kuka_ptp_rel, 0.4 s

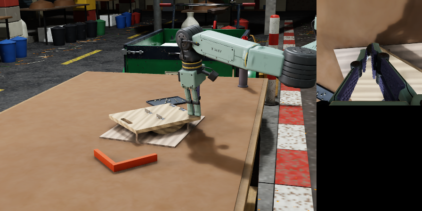R joints -77 88 82 109 80 95 162, 653 147 63, -4 -15 -99, 25 96 -16, 9. Torso joints 604. Base. Camera 386 1511 483, 27 -92 -28, -96 -27 -2

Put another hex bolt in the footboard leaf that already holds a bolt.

PTP_REL {A1 0.13, A2 0.98, A3 -1.26, A4 -0.27, A5 -1.28, A6 0.87, A7 -0.18}
GRIP(50.1)
